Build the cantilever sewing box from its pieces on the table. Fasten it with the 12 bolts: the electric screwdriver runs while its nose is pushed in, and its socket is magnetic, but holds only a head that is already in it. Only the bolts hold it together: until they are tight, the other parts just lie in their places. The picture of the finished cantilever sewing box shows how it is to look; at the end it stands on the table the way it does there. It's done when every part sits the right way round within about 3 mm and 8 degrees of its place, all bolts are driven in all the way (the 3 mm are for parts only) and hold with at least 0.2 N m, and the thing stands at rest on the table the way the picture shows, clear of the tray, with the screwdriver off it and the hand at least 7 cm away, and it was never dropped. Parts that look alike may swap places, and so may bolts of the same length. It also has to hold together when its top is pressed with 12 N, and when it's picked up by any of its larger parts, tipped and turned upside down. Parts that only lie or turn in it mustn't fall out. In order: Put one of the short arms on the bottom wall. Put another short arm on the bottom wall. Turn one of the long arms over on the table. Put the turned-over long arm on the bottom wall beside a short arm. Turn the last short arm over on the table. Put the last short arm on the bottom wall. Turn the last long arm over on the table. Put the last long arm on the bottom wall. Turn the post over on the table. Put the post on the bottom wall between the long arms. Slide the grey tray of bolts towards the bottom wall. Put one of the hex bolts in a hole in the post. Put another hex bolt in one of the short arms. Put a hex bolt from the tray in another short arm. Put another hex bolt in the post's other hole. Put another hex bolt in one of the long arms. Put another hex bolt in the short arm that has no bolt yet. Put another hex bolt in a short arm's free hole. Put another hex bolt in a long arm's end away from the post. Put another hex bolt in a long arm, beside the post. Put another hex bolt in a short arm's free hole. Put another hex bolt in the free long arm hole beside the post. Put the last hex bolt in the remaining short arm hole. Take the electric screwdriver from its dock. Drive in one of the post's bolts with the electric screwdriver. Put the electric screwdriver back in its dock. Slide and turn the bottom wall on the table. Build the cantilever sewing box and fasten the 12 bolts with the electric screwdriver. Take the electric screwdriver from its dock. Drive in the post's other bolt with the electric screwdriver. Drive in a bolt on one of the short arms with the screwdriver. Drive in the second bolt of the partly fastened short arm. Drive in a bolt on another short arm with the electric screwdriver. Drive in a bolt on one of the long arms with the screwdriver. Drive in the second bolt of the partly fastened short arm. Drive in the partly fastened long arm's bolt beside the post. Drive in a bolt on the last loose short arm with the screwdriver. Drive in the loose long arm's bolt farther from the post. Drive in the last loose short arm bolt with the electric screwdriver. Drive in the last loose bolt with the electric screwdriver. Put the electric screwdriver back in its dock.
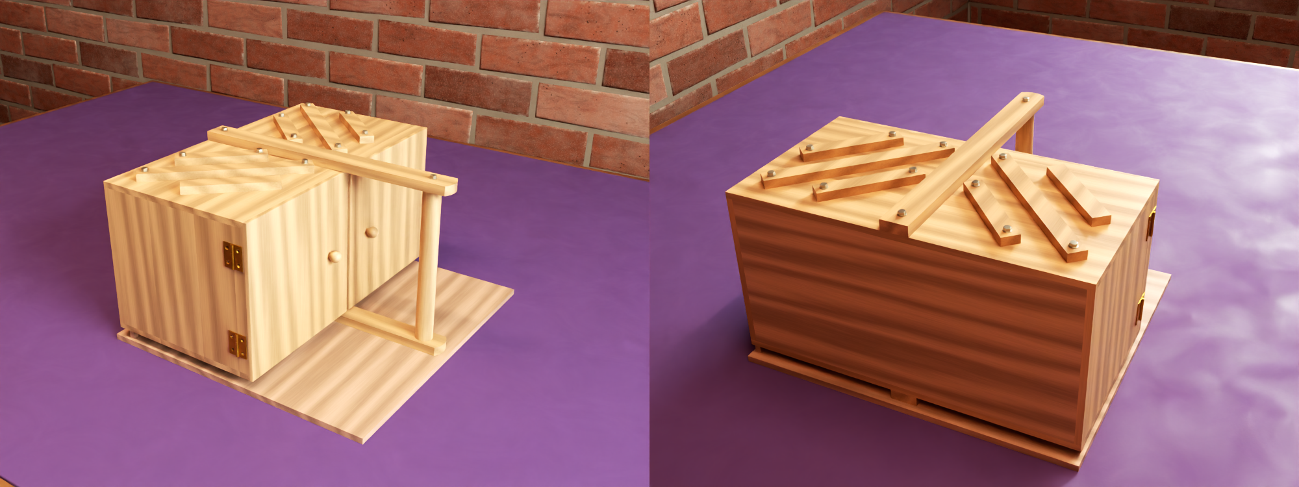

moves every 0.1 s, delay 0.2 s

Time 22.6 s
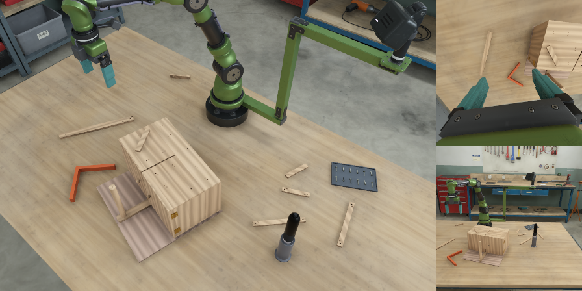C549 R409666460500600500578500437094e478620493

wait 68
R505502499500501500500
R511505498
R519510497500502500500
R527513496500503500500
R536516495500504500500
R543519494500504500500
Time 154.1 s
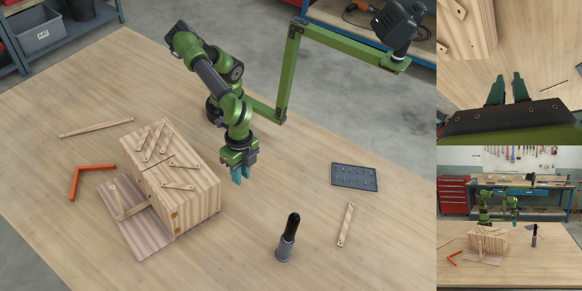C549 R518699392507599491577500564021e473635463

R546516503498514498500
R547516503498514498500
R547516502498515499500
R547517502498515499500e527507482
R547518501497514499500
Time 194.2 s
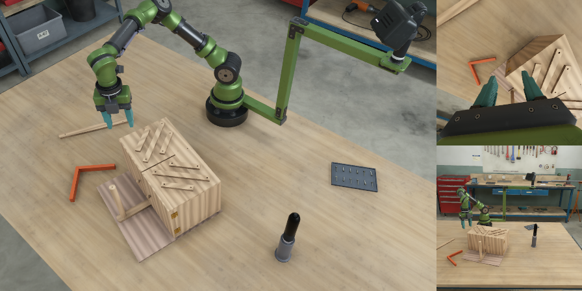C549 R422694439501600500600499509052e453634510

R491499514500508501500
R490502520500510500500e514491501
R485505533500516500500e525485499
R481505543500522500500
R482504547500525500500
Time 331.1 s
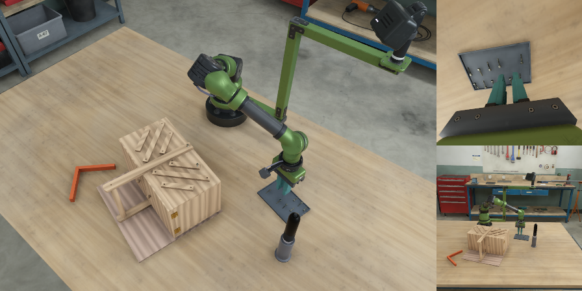C549 R549741411500600500438500578011e488649444

R500507500
R500506501e498506497
R500505501
R500504500
R500503500
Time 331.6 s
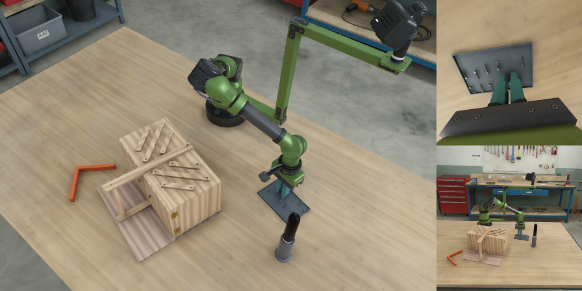C549 R549745411500600500437500578011e488651443

hold
R500501500500500500489
hold
hold
hold
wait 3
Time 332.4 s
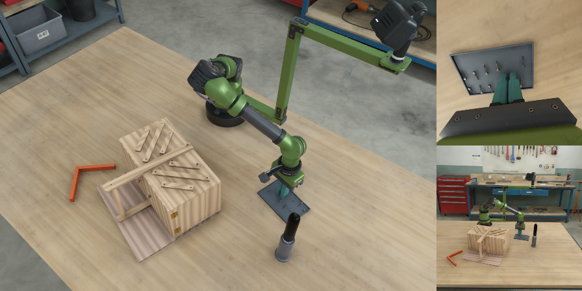C549 R549745411500600500437500578006e487652442

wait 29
R499500500
R499498500
R496493500498502502500
R492488500496504505500
R484483501494506509500
R476478502492509512500
R468473503491511515500
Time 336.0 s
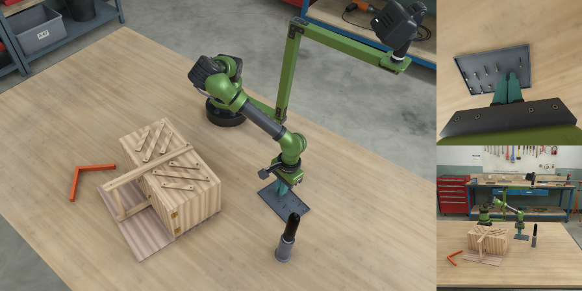C549 R547743411496600497439500580006e488648444

R462470505491512517500
R460467507491511517500
R459466508493510516500e505474531
R457466509494509515500
R457468509495509514500
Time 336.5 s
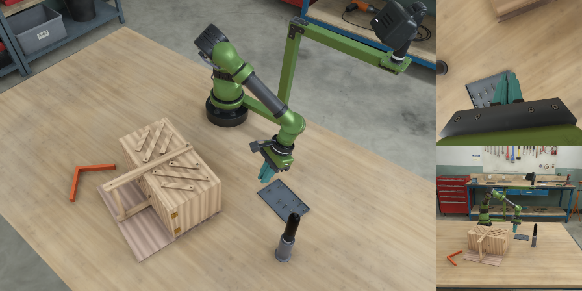C549 R529728413468593484456500590006e493632458

R457468509496509514500
R456466509496509514500
R456465509496509514500
R457466511497509514500
R457467511497509515500
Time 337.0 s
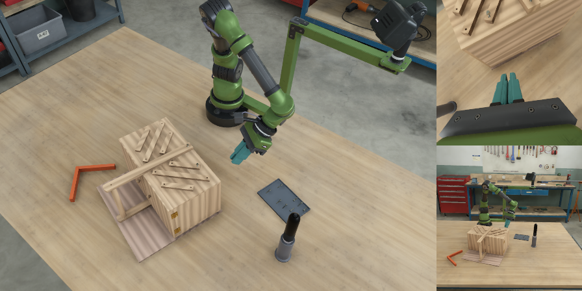C549 R504708419440578483473500596006e497619480

R455469511497509516500
R454471511498509517500
R454473511499510518500
R455478512499512519500
R456484513499513521500
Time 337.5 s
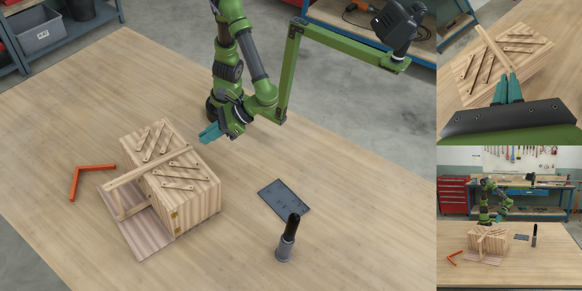C549 R479691424418557492490500599006e500616490

R462495511501512521500
R470506509502511519500e482514464
R480513507501508515500
R488516504501505510500
R494514501501503505500
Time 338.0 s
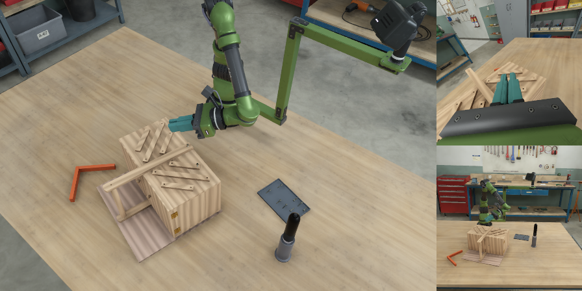C549 R459687430404525512512500599006e494621476

R498510500
R500505500
hold
hold
hold
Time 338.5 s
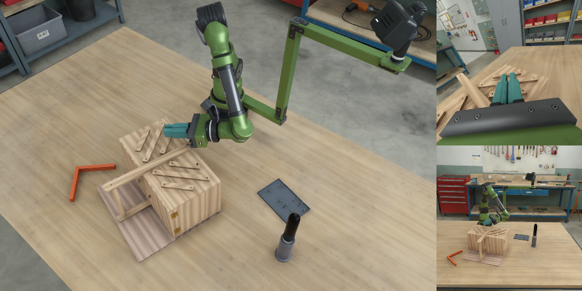C549 R457693431403518515516500599006e492624470

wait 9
R500500501
R500500504
R501501508
R502502511
R502502512
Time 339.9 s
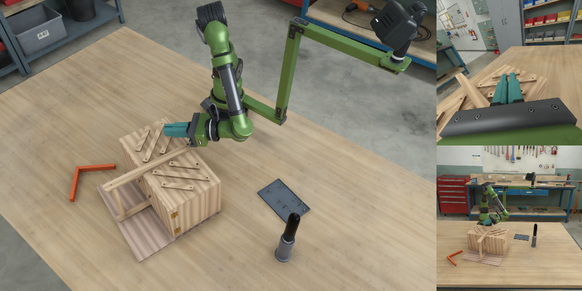C549 R457693433403518515516500599006e492624471

R502503511
R501503507
R501503503
R500504501
hold
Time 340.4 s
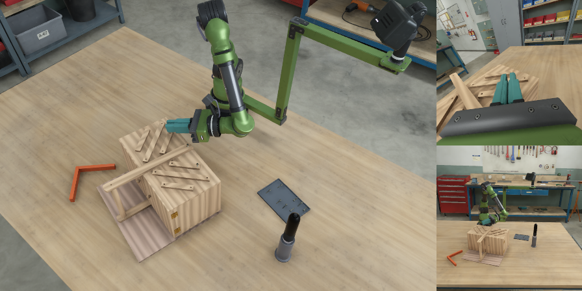C549 R458694437403518515516500599006e493623473

R500502500
R500503500
hold
R500502500
hold
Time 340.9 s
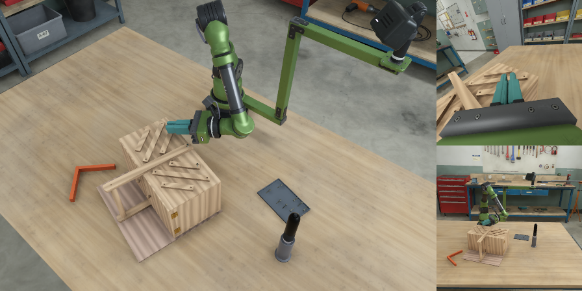C549 R458696437403518515516500599006e492624471

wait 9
R499501500
R499502500
R500503501
R500503501
R500503500
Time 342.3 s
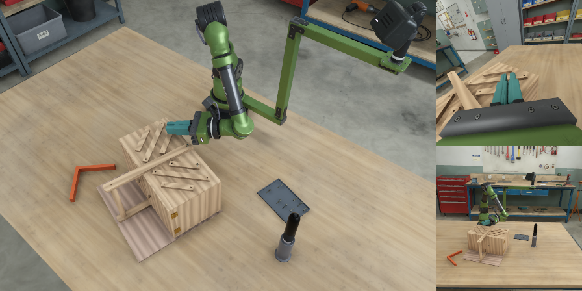C549 R458696437403518515516500599006e492624470

R500503499
hold
R500502500
hold
hold
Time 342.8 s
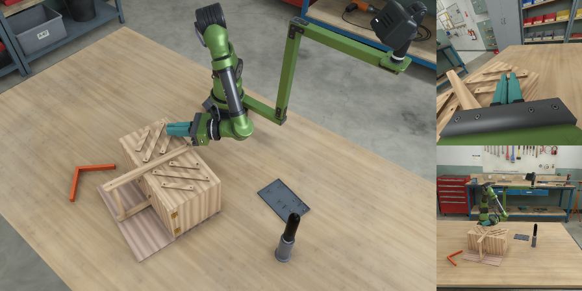C549 R458698437403518516516500599006e492625469

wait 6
R500502500500500499515
R500501500500500499507
R500500500
hold
hold
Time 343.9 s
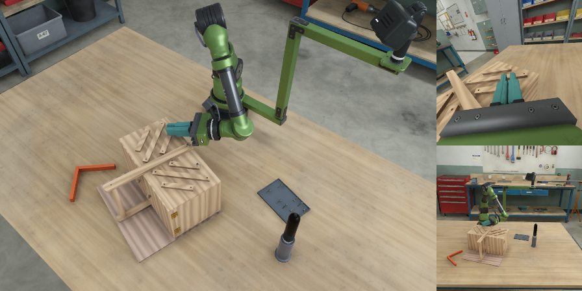C549 R458698437403518516516500599017e492625469

hold
hold
hold
hold
hold
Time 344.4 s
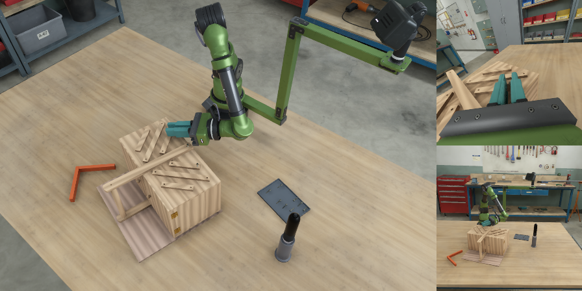C549 R458698437403518515516500599013e492625470

hold
hold
hold
hold
hold
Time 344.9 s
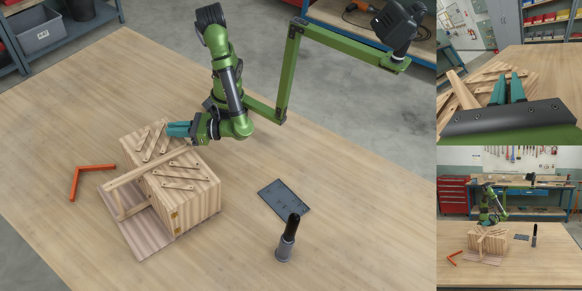C549 R458698437403518515516500599013e492625470

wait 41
R500498500
R500496500
R501492499500499499500
R503487498499498498500
R509483495499496493500
R516482491499493489500
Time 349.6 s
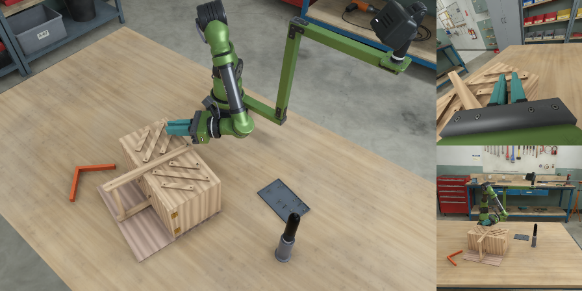C549 R458694437403520514514500599013e493623474

R525486486499490484500
R533493482499488480500
R541502478500487480500e508495519
R546510475501488481500
R547516475502489482500
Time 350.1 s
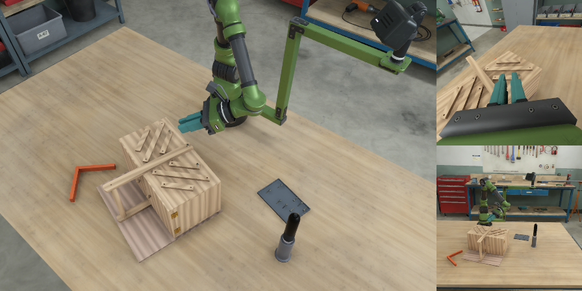C549 R473689429412548496495500600013e500616490

R546519475502489483517
R544522476502490484500
R543524477503491485500
R543525478504492486500
R544525479504492486500
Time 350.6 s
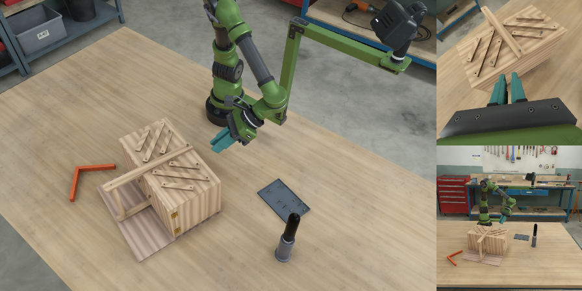C549 R496698417431571484478500598013e497618483

R544527479504491486500e492519465
R544528479504491486500
R544528479505491486500
R543527480506491486500
R542528480507490486500e498529467
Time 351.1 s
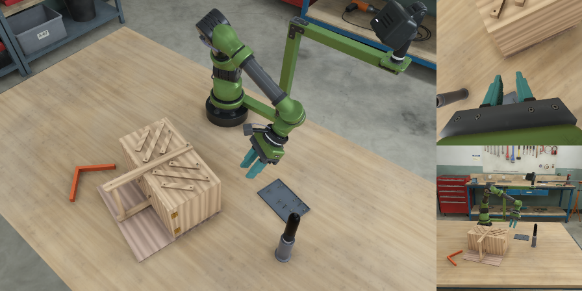C549 R520712406455587482463500593030e493628464

R543530481507489485500
R541532483509489484500
R538532485510488484500
R530529488509489485500
R522526492508491488500
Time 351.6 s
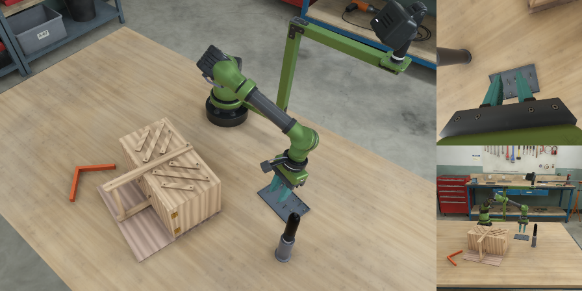C549 R545729395486599492443499582030e494647444

R513520495506494492500e496524487
R506514498503497496500
R501508499
hold
R500501500
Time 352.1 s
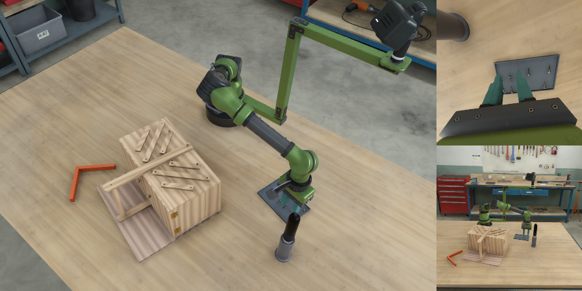C549 R552738393500600501435499576030e493657438

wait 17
R500500500500499500481
R500503500
R499506500
R499509500500499500500
R500509500
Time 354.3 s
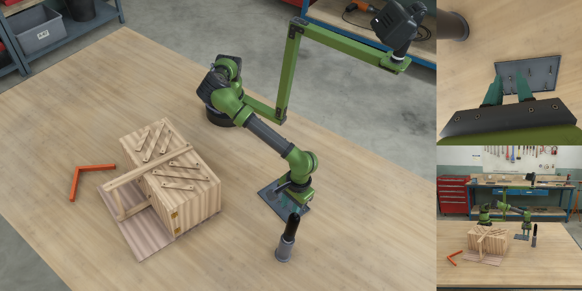C549 R552739393500600500435500576030e493658438

R500508500
R500506500
R500506500
R500505500
R500504500
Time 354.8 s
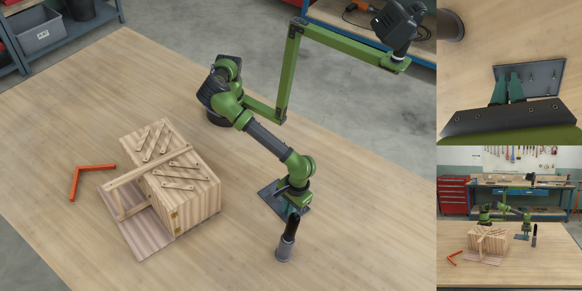C549 R551743393500600500434499575011e493660437

R500503500
hold
hold
R500501500500500500489
hold
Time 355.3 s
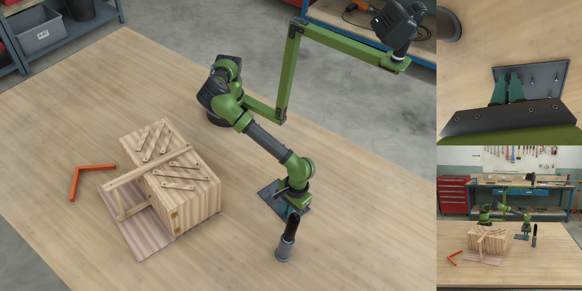C549 R551745392500600500434500575011e493661436

hold
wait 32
R500500501
R500499501
R500496501
R498489500499500501500
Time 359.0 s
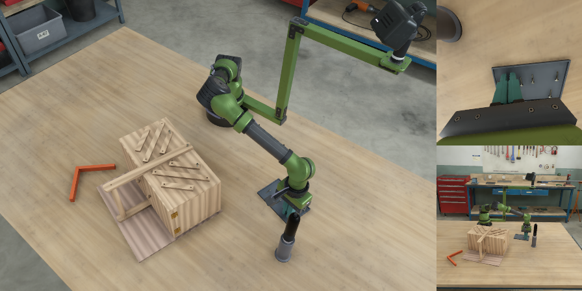C549 R551745393500600500434500575006e493661436

R496481499498501502500
R493471498496503505500e501482509
R488464498493505509500
R481459497490507513500
R475457496488509517500
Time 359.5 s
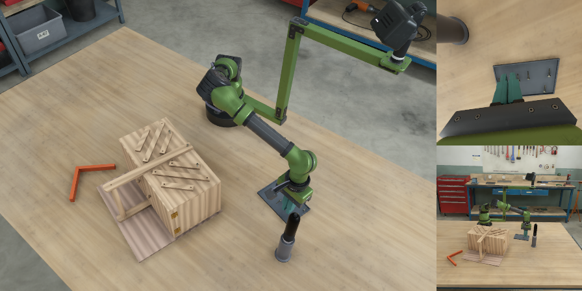C549 R549735392494600496437500577006e494652441

R470458495487510519500
R465461494488510520500
R461463494489510521500e513481517
R458465495489510521500
R455467495490510520500
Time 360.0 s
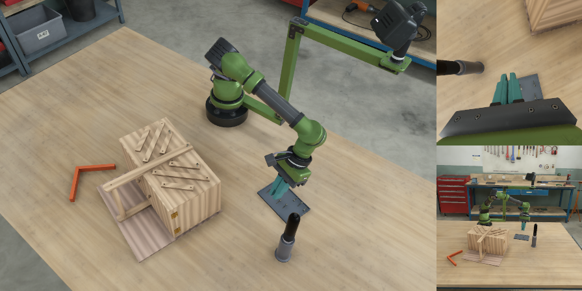C549 R533713390460589478451500587006e501636452

R454468495492509520500
R453470494493509520500
R452472495493509520500
R451474496494509520500
R451475496495509519500
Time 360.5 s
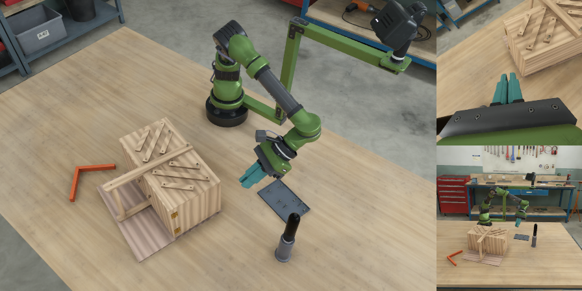C549 R508696387427564475467500595006e505631458

R451478497495508519500
R450480498496508519500e497504495
R450482498497509517500
R450485498498509514500
R450486498499509510500
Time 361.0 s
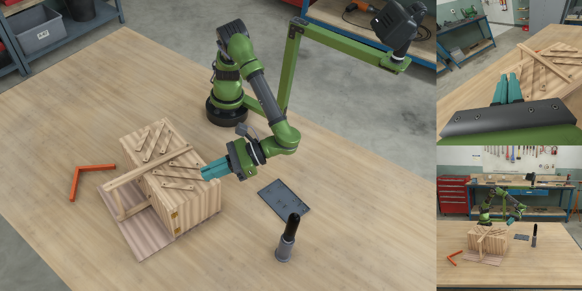C549 R481683385407532484483500599006e505632457

R450488497499509506500
R450490496499509503500
R451492497500509501500
R451496498500510500500e481514488
R452500498500511500500
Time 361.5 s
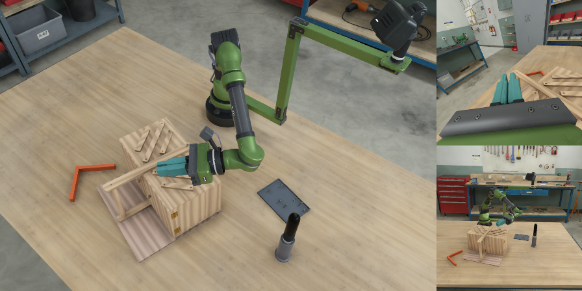C549 R457677383402519499499501600006e501635454

R453506498500512500500
R455511499500513500500
R461518500500513501500
R468524501500512501500
R477526501500509500500
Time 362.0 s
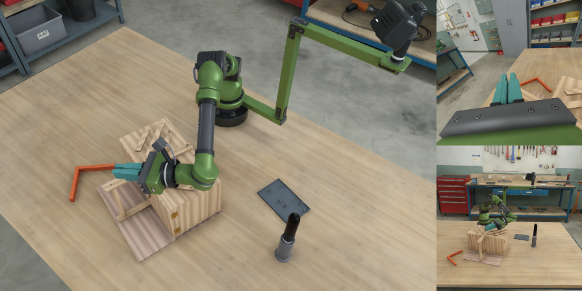C549 R428679382405519524524500597006e490650442

R486523500500506500500
R494517500
R498510500
R499505499
hold
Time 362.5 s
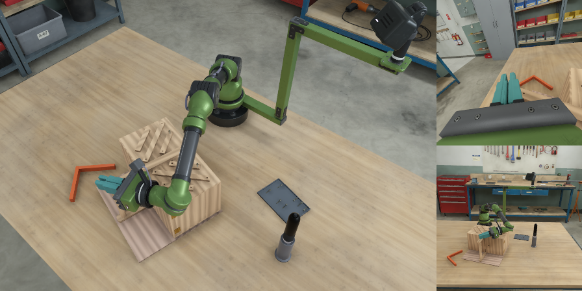C549 R419690383408518535536500593006e487662437

R500500500
hold
hold
hold
hold
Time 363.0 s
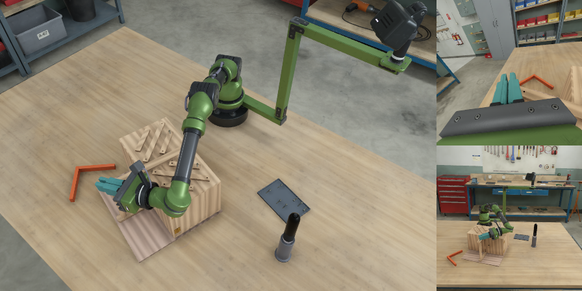C549 R419691383408518535536500593006e487663437

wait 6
R501500502
R502501505
R504502508
R505503510
R504502511e496487507
R503503511
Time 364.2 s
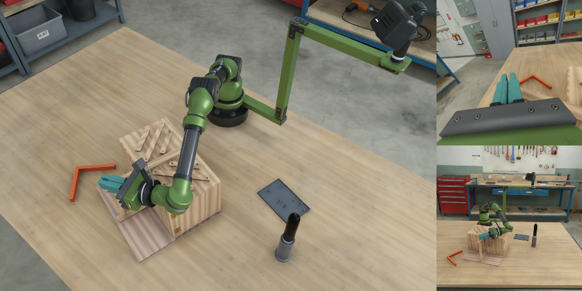C549 R421692385408518535535500593006e487660438

R502503507
R501503503
R500503501
R500503500
R501503499
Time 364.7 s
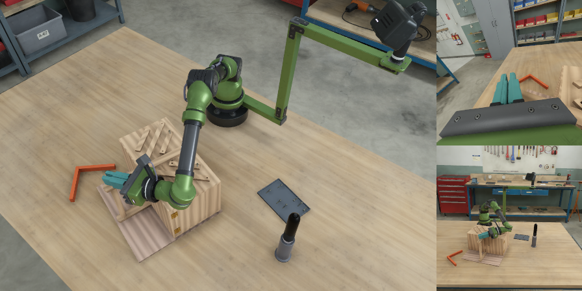C549 R422694389408518535536500593006e486655440

R501503500
R500502500
hold
hold
hold
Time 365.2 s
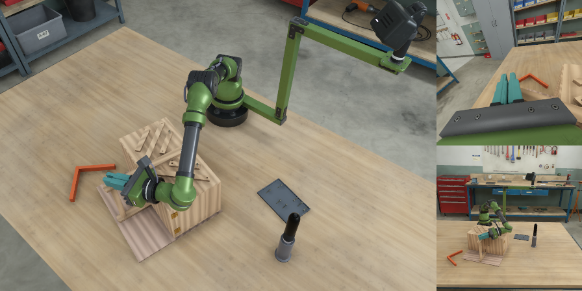C549 R422695389408518535536500593006e486656440

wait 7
R500501500
R500502500
R500503500
R501503499
R501503499
R501504500
R500503500
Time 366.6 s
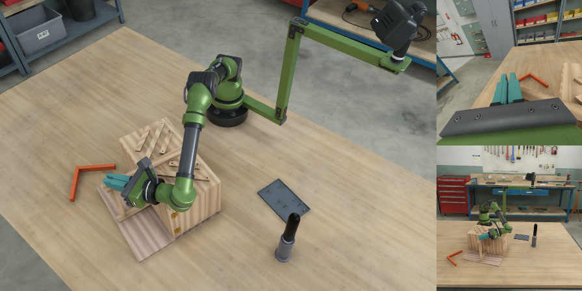C549 R422696388408518535536500593006e486657440

R500502499
hold
hold
hold
hold
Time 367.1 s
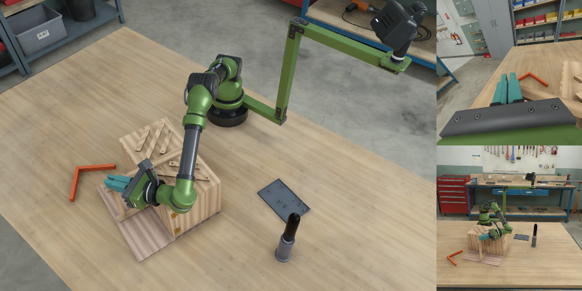C549 R422697388408518536536500593006e486657439

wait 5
R500501499500500500514
R500501499500500500507
R500500499
hold
hold
hold
hold
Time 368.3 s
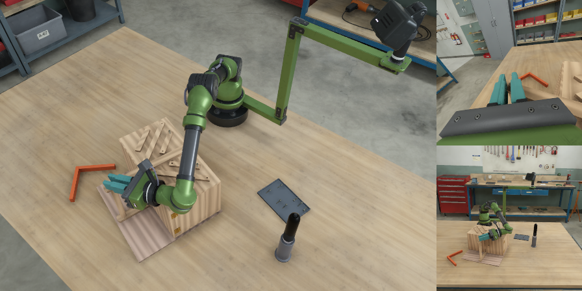C549 R422697388408518536536500593013e486658439

hold
hold
hold
hold
hold
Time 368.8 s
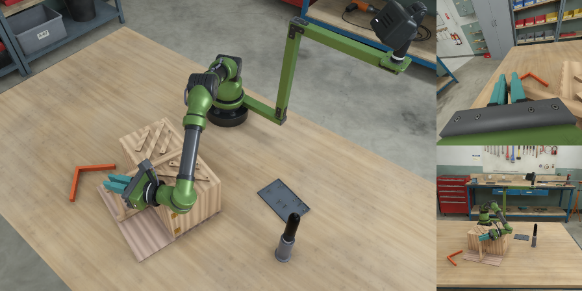C549 R422697388408518535536500593013e486658439

hold
hold
hold
hold
hold
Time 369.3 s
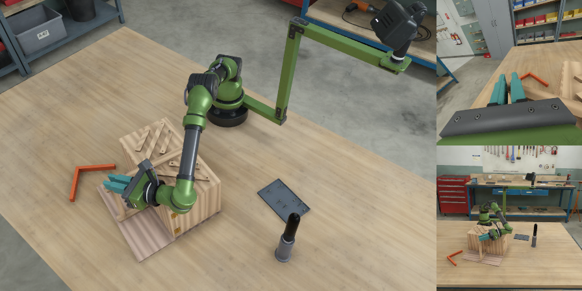C549 R422697388408518535536500593013e486658439

hold
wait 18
R500498501
R500494501500499500500
R501489499500498500500
R505484497500496500500
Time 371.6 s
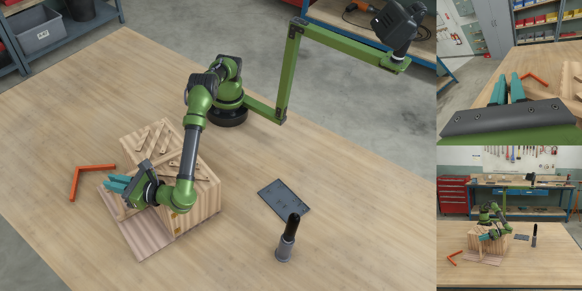C549 R422696388408518535536500593013e486656440

R512479494500491500500
R520477489500487500500
R529479485500483500500
R537484483500481500500e509474519
R543489483500481499500
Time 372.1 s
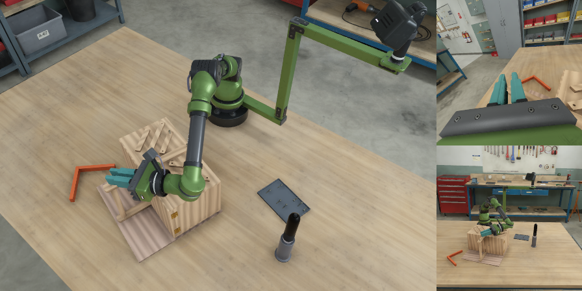C549 R427687386404518523524500597013e489648444

R546495484500482498500
R548501486500483495500
R548505488501484492500
R550507491502485489500
R551508493503486487500e502490511
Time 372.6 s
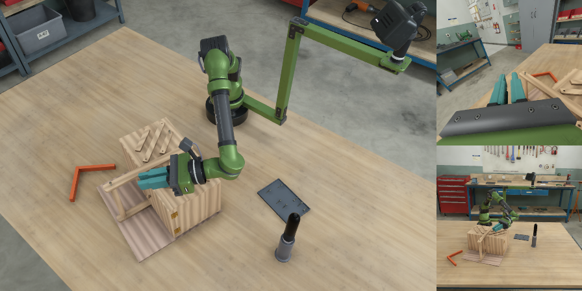C549 R453683377404523486486500599013e496635454

R551509495504487486500
R551511497505487486517
R551515500506487486500
R549517502506487486500
R548517504507487487500
